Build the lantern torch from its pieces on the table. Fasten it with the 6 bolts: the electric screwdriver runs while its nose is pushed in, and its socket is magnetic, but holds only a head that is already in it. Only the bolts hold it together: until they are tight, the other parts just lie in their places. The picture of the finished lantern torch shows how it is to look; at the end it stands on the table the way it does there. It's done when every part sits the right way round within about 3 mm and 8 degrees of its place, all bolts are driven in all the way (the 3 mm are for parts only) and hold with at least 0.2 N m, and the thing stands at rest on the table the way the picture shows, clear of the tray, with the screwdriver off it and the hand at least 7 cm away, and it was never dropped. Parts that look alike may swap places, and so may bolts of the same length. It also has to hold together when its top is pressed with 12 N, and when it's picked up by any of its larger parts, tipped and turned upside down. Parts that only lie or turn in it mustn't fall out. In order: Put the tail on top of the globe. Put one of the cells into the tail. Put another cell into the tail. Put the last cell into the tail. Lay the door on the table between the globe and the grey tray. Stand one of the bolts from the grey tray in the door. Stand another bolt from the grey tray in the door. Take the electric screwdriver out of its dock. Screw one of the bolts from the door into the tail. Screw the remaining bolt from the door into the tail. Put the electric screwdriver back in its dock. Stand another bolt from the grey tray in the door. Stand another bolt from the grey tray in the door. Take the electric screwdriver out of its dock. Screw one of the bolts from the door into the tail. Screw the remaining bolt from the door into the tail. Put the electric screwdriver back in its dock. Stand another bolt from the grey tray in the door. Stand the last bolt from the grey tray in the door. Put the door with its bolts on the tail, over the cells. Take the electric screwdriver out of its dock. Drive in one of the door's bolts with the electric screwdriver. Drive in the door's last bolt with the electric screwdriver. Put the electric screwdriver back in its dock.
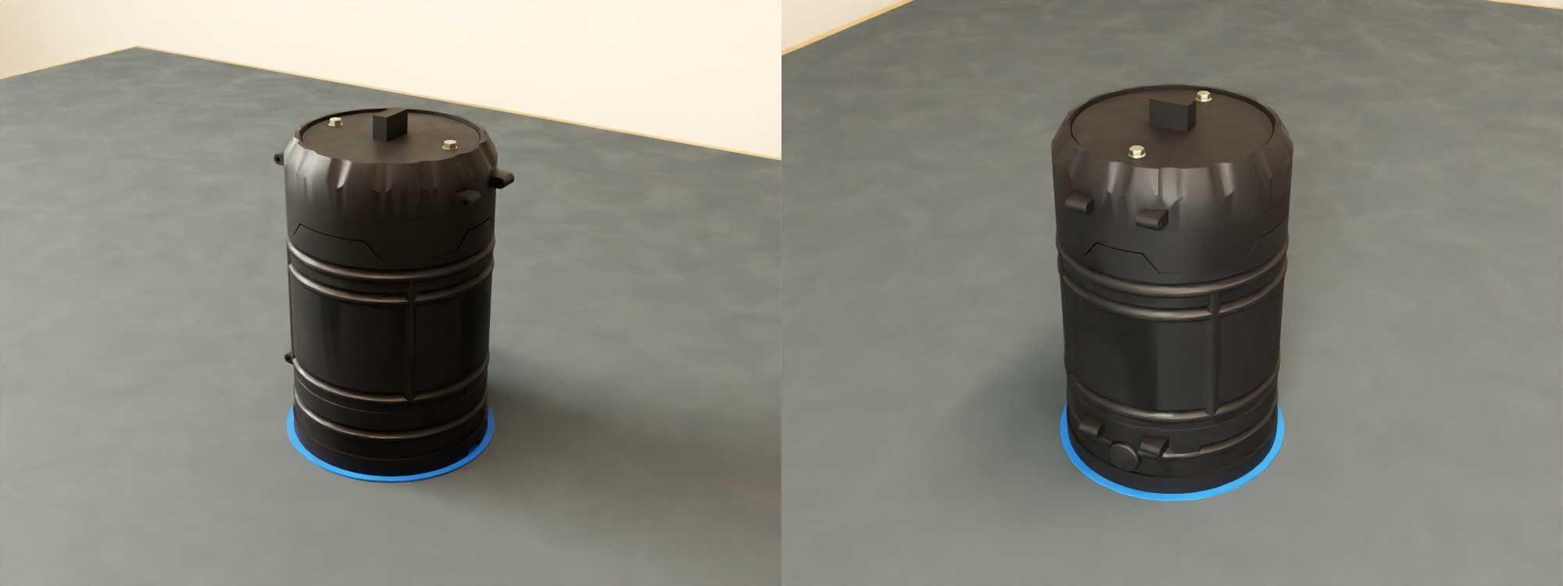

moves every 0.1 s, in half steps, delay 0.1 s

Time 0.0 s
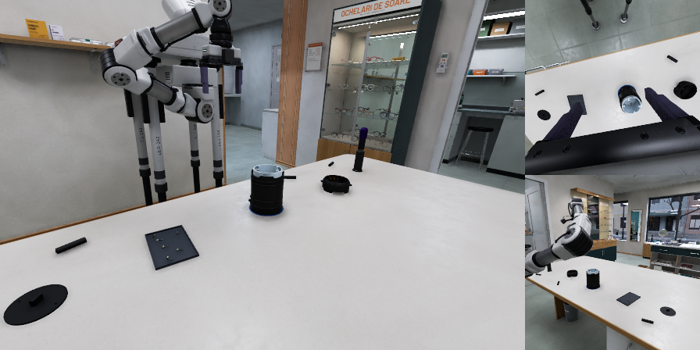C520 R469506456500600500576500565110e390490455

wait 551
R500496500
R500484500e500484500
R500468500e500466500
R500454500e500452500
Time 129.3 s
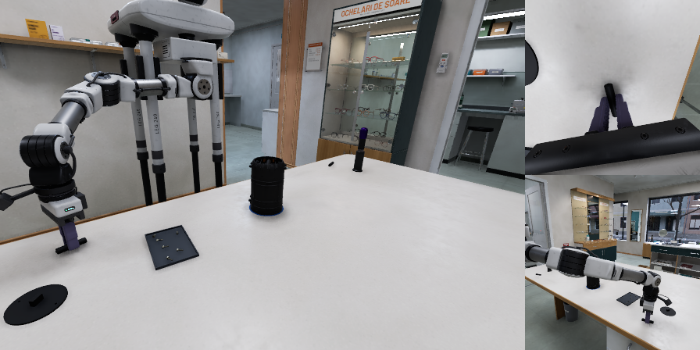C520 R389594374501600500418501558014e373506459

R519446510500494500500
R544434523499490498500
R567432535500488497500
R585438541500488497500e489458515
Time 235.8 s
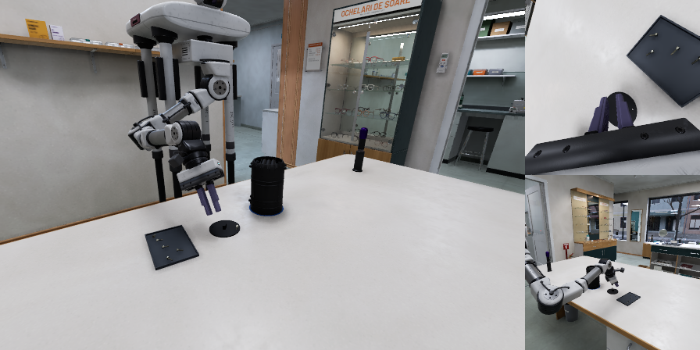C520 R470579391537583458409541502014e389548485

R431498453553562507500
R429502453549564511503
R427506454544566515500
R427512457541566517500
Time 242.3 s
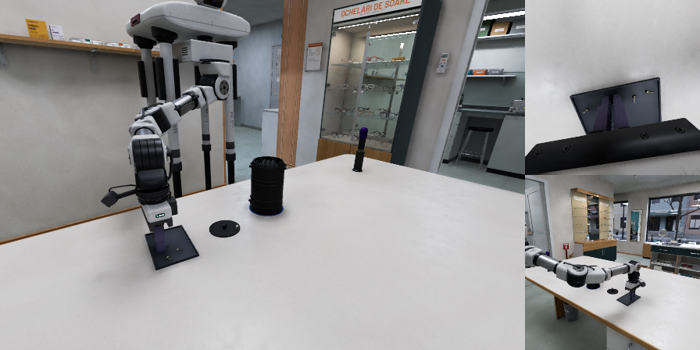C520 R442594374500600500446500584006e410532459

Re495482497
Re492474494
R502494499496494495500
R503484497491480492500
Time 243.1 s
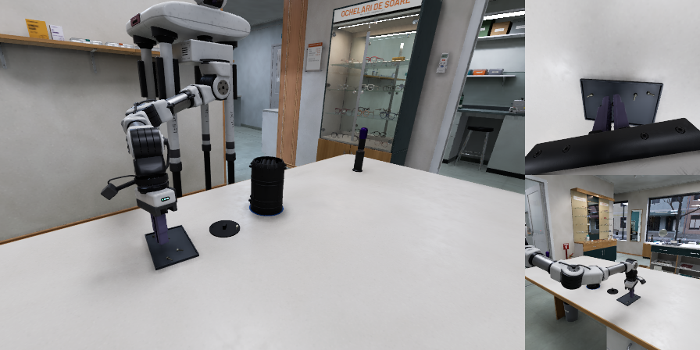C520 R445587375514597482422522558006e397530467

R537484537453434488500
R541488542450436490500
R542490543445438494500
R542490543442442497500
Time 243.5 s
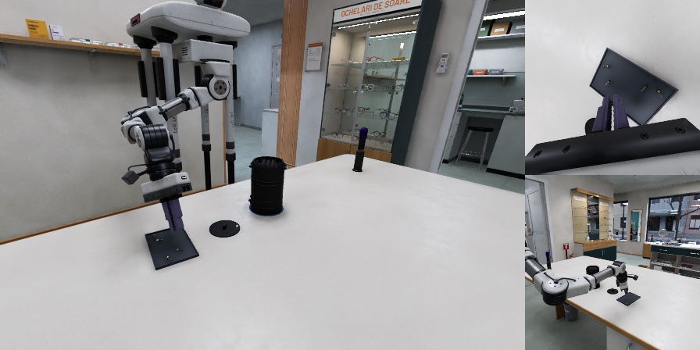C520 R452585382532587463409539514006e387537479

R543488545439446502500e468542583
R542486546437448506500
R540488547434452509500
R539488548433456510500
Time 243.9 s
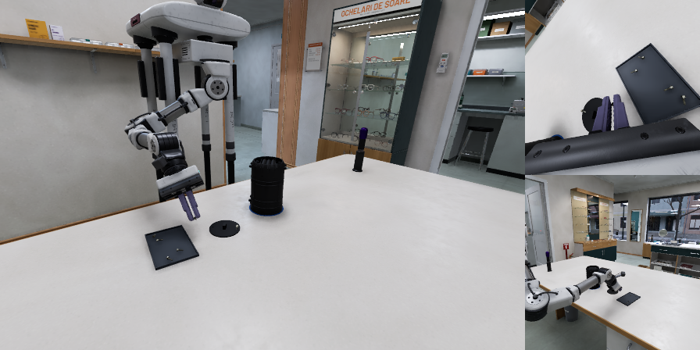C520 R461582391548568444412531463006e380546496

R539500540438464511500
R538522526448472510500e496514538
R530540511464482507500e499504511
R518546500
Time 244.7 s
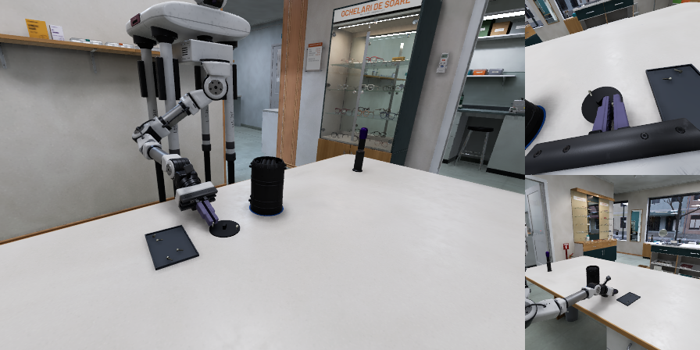C520 R470589398559543432424500435006e380554509

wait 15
R500500503
R501502504
R500504503
R500506500
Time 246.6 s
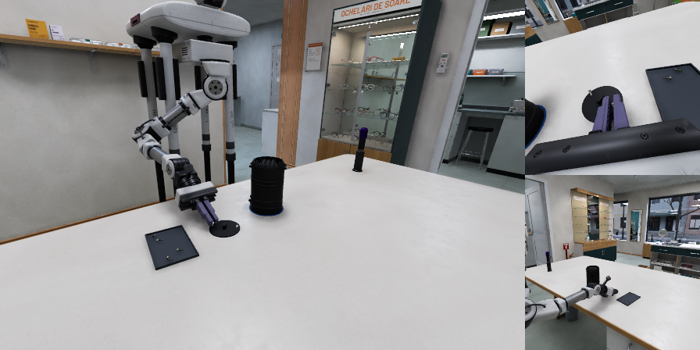C520 R470590399559543432424500435006e380554509

hold
R502504499
hold
R503504497
hold
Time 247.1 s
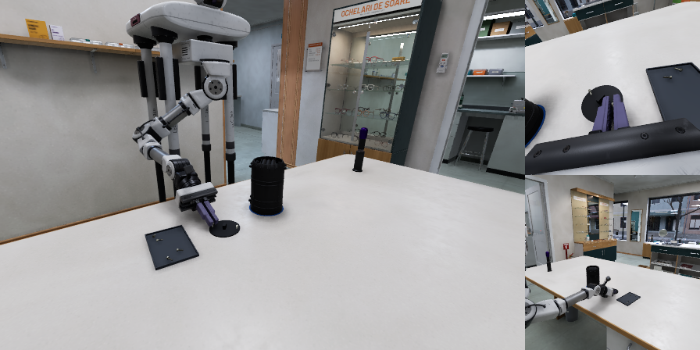C520 R470590398559543432424500435006e380555509

hold
R502500499
R502500499
R502502499
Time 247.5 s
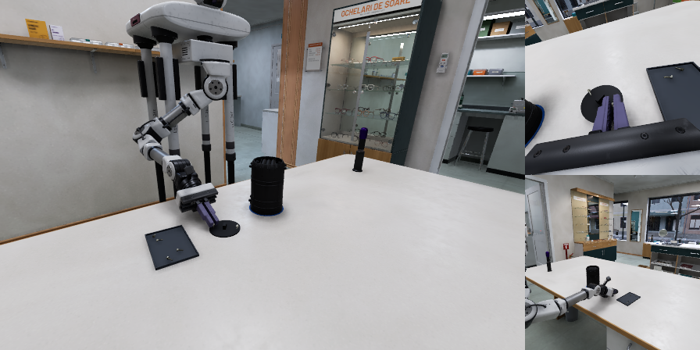C520 R471590398559543432424500435006e380555509

hold
R500502500
hold
hold
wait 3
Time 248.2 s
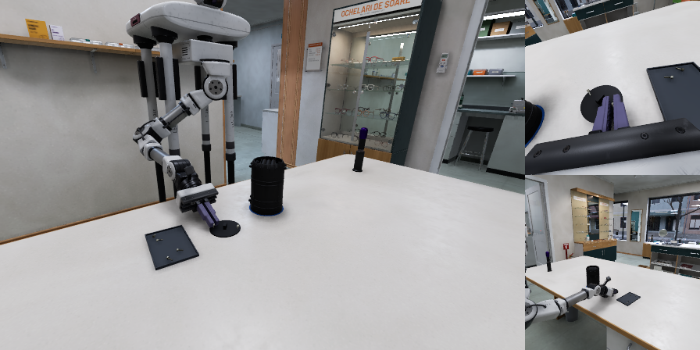C520 R471591398559543432424500435006e381555509

hold
hold
R500502500500500500508
hold
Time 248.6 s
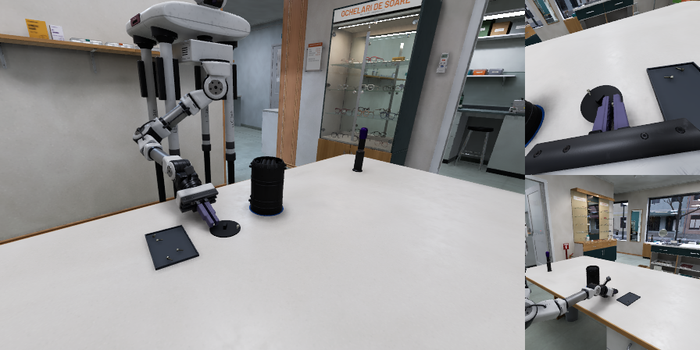C520 R471591398559543432424500435006e381555509

hold
hold
hold
hold
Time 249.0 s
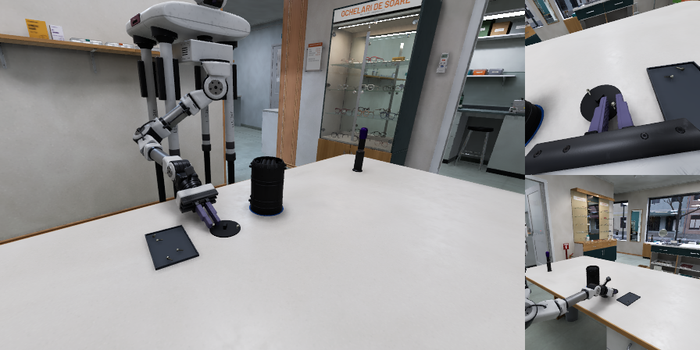C520 R471591398559543432424500435014e381555509

hold
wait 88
R495486504500498506500
R489468512498496510500
R490440519497492515500e468452493
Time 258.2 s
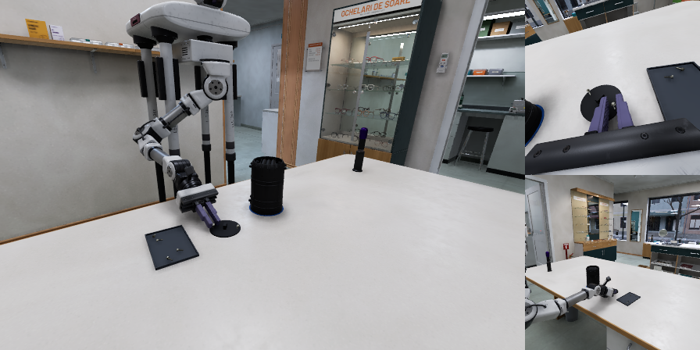C520 R471590398559544432424500435014e380554509

R497418524497490524500
R516402531496486527500e467426470
R531398537495486528500
R541400539495484528500
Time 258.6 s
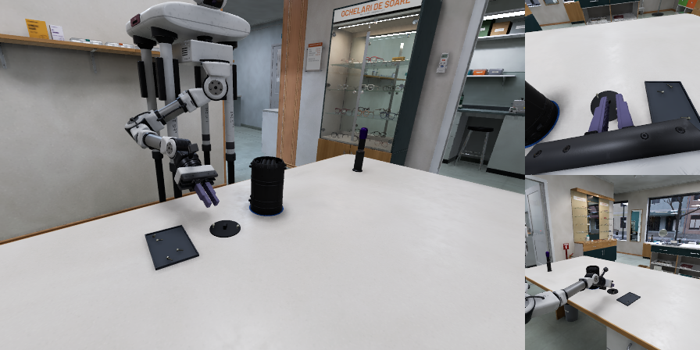C520 R470575403556551435430487430014e374544506

R544404539498484528500
R550408544498482528500
R558414550496480529500e507402428
R568426558496480529500
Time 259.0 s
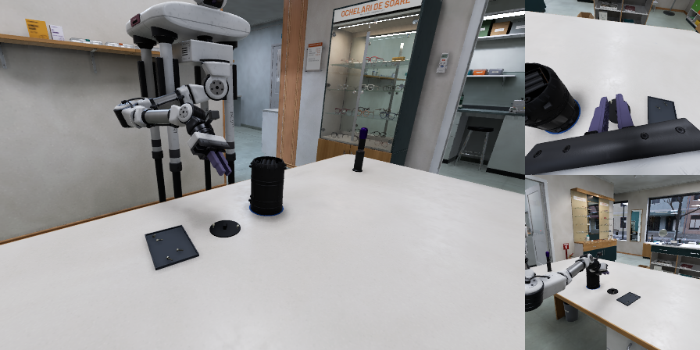C520 R479555412552560439442472423014e372527495

R574438563496478529500
R581454570498478528500
R585466575499478530500
R587478578499478527500e579424411
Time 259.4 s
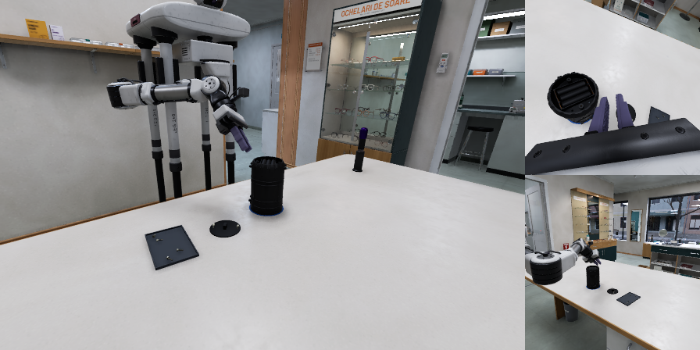C520 R496542426546570446464459416014e382506474

R585486575499478527500
R585494575499478524500
R586504576501476523500
R589504577501476523500
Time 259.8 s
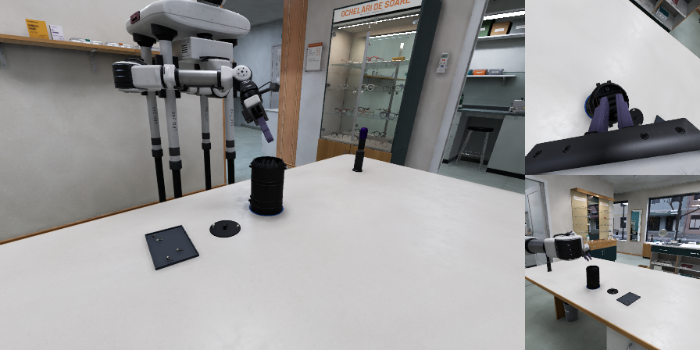C520 R511539440541577452483454413014e396495462

R586504576501476523500
R583502576501476523500
R582500575503476521500
R583498576503476521500
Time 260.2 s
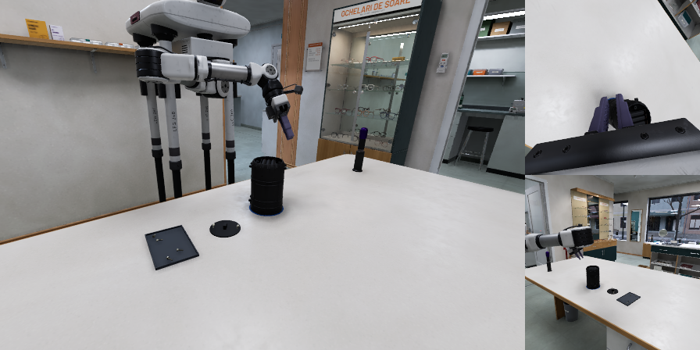C520 R528540456536584459506454411014e422487449

R587496578501476520500
R589496579503474519500
R589498579504474520500
R586498576506474519500
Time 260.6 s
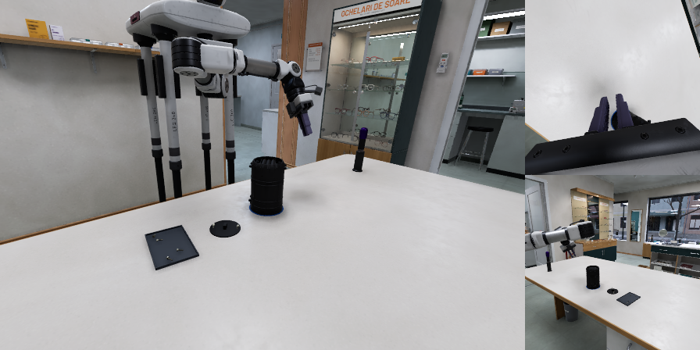C520 R546540471530589465527457414014e450481446

R586496576504474517500
R586494576504474517500
R586492576504474517500
R585490575506472516500
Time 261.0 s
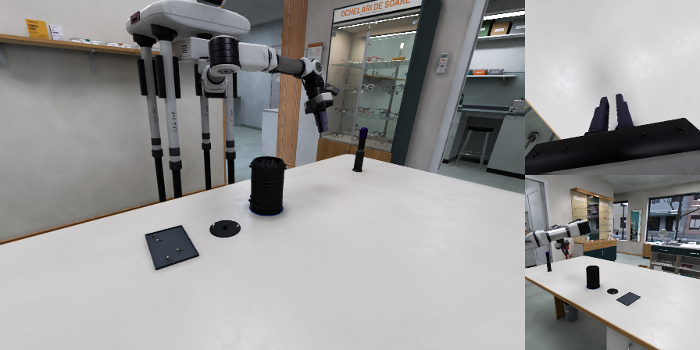C520 R566539489522594474550466421014e482479453

R585488575507472515540
R585484575507472515540
R586482576507472515540
R586482576506472513540e591512573
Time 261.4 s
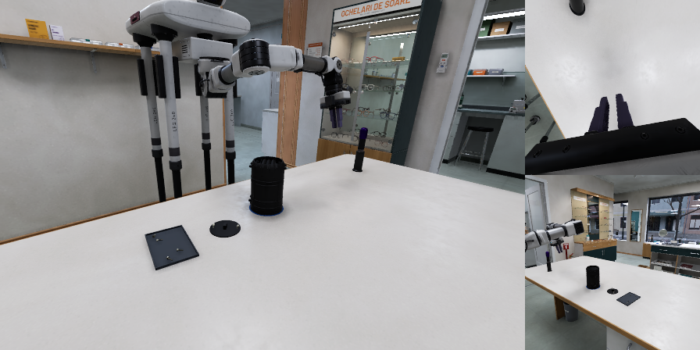C520 R581536502516597481566475429014e497479461

R586482576508472512532
R589482577509472511500
R590480575509472511500
R590484575509472511500
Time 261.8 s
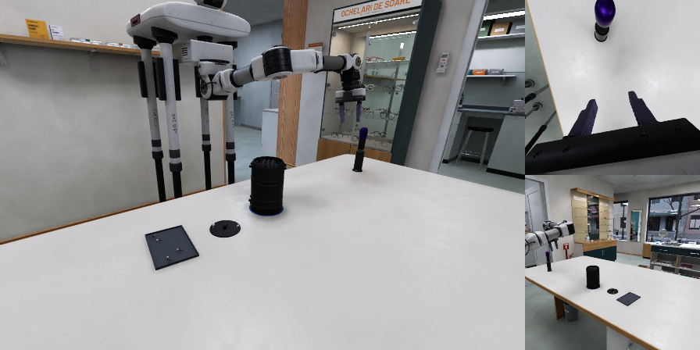C520 R601532520509599490582487445056e520482483

R590484575509472511500
R582494572509474511500
R573510564509476508500
R552530545507482505500
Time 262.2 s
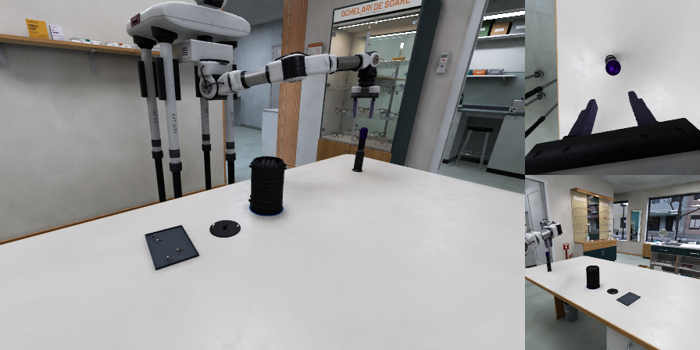C520 R617530533502600497591497459056e532484503

R527544522
R508540503
hold
hold
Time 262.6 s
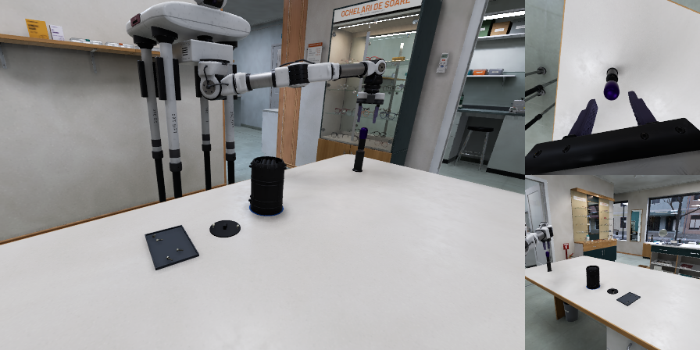C520 R623536539500600500594500467056e537489516

hold
hold
hold
hold
hold
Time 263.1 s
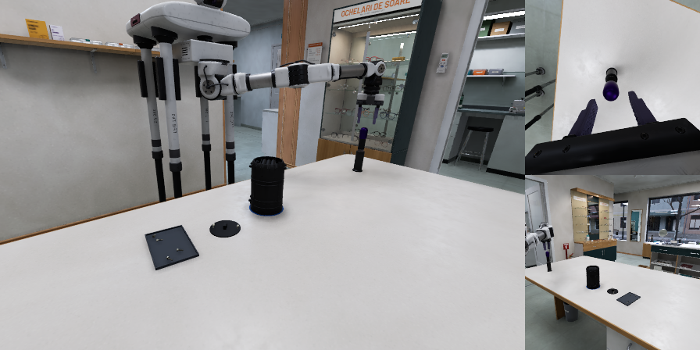C520 R623537539500600500594500467056e536489515

R500502500
R498516501
R497534503
R496550501
R494558500
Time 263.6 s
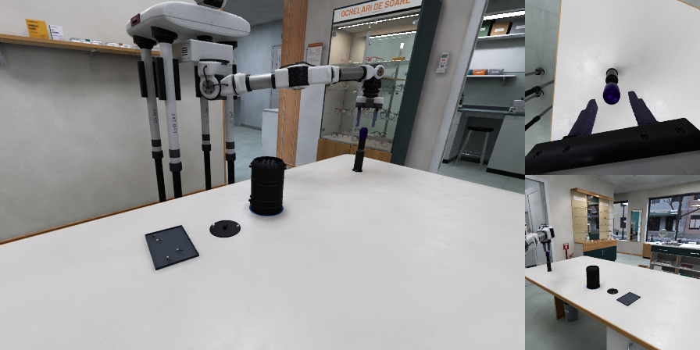C520 R623543540500600500594500467056e536491513

R494562500
R497562500
R500556500
R500548500
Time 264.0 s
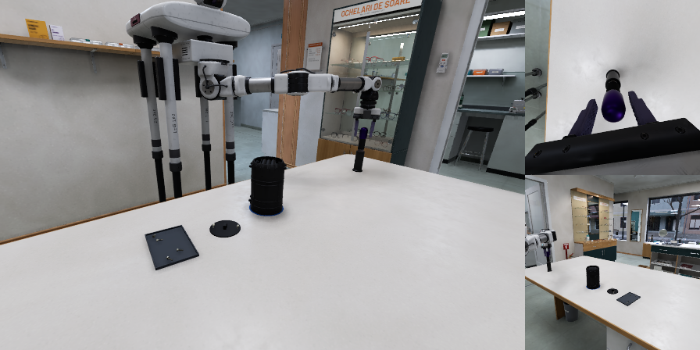C520 R622554540500600500594500467056e536496511

R500530500
hold
hold
R500500503500500500460
R501500502500500500460
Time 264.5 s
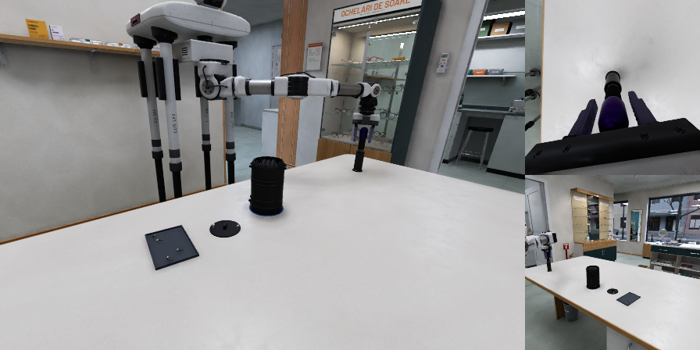C520 R622559539500600500594500467056e536499510

R500500500500500500460
hold
R500500500500500500460
R500500500500500500490
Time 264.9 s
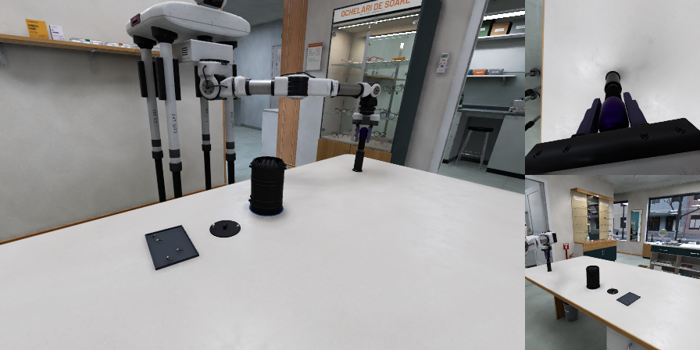C520 R622559540500600500594500467036e536499510

R500500500500500500490
R500500500500500500490
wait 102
R498492501
R498472501
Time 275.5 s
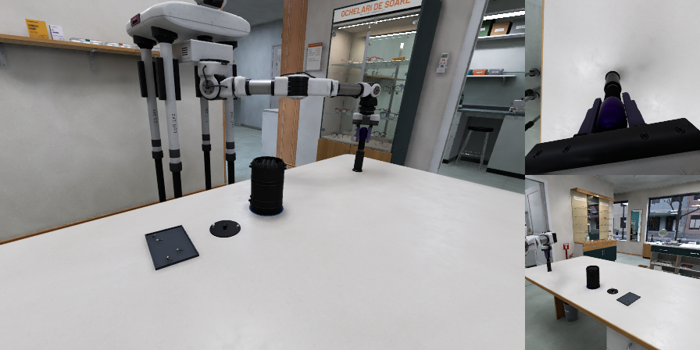C520 R622559540500600500594500467036e536499510

R497444500
R498412501
R498396501
R498390501
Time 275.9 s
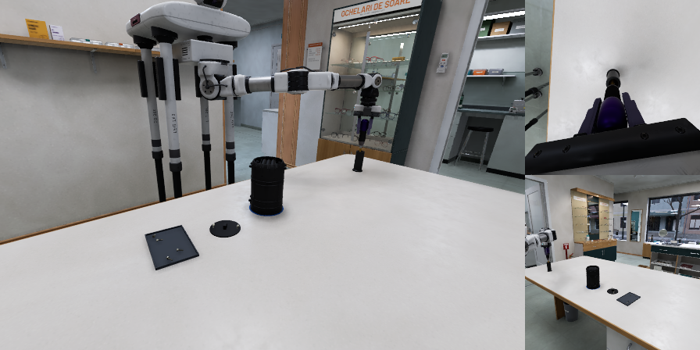C520 R622544540500600500594500467035e536492511

R492394494500504500500
R480396480500514500500
R469398463501522502500
R461402454501526502500
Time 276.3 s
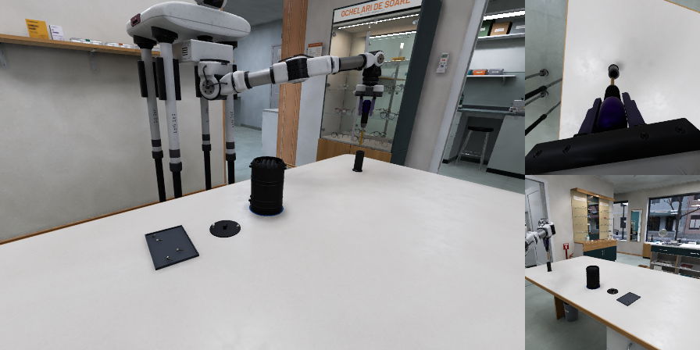C520 R619525537500600500592500461035e535484512

R453414448501528502500
R438432440500528503500
R426448429500528503500
R420466424501528502500
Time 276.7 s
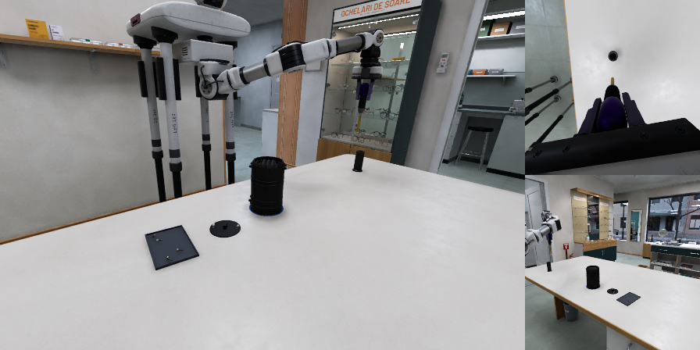C520 R609509526499600500583501444035e528475499

R417480421503528503500
R417490421503528503500
R418494420500526503500
R417496421500526503500
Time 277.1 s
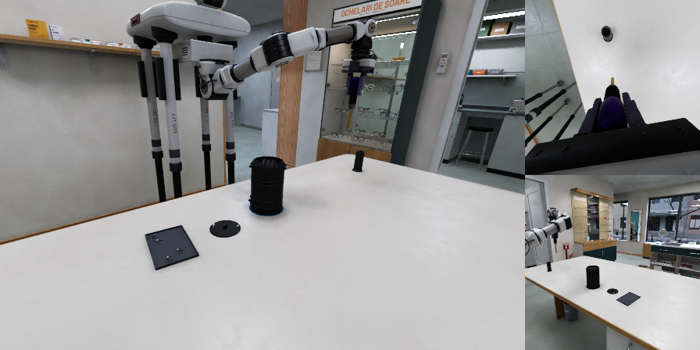C520 R590505508499600501569502427035e510471475

R415498422500524503500
R414502421503524503500e416508432
R414504418503524503500
R416504417500526503500
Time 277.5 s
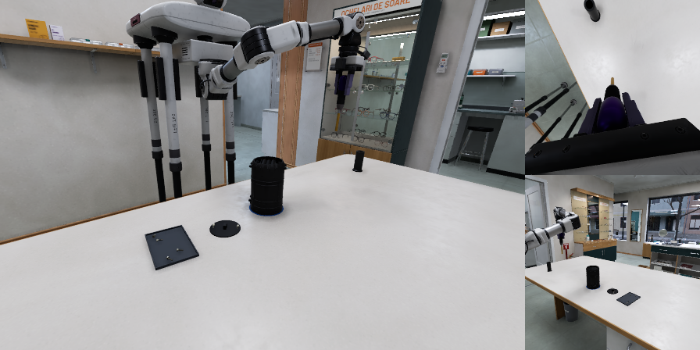C520 R575505494498600502557503418035e497471465

R417500418500526503500
R417498421500526503500
R420498421501524502500
R421498420501524502500
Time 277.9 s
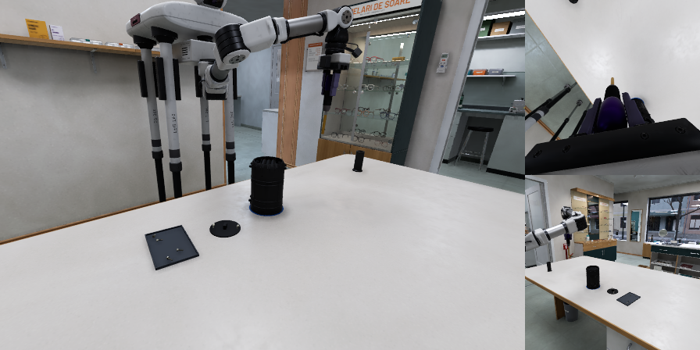C520 R556506476497600503539504408035e473471453

R422498417500524503500
R419498417500526503500
R417498418500526503500e411496491
R416498419500524503500e410480503
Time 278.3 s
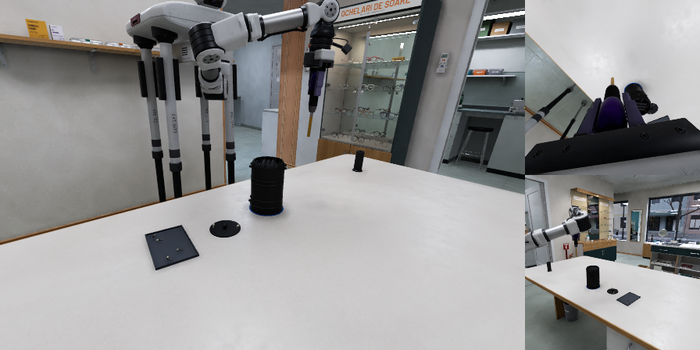C520 R542506461496600504524505403035e460472450

R417496421500524503500
R417494421500524503500
R418496420500526503500
R418498420500526503500
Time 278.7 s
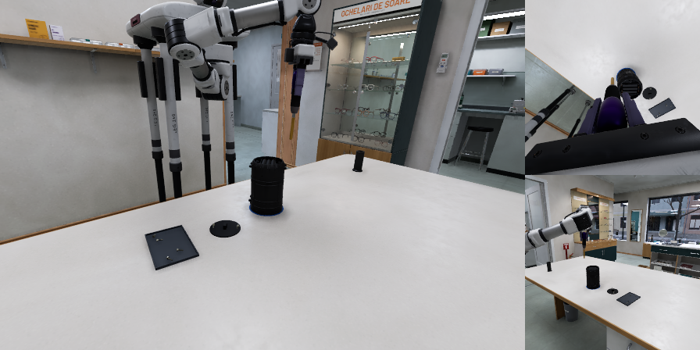C520 R525505445495600504507505400035e442470451

R418498420500524503500
R418498420498524501500
R417500418497526503500
R417504421498526504500
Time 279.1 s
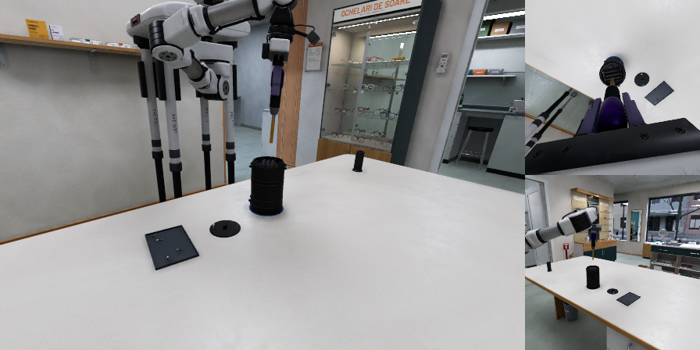C520 R508505428495600505489504401035e430471452

R418512423500526503500
R420526424500528503500
R422542427498530504500
R430556433498530504500e468512506
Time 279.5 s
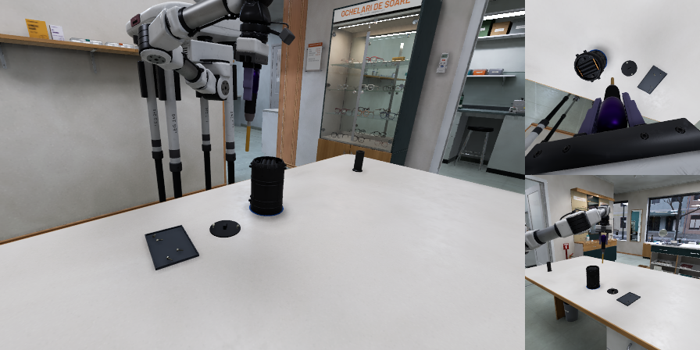C520 R492509412494600506470504405035e421473454

R438570443498530504500e471504509
R451586455497528503500
R463600466497526503500
R472608474500524503500
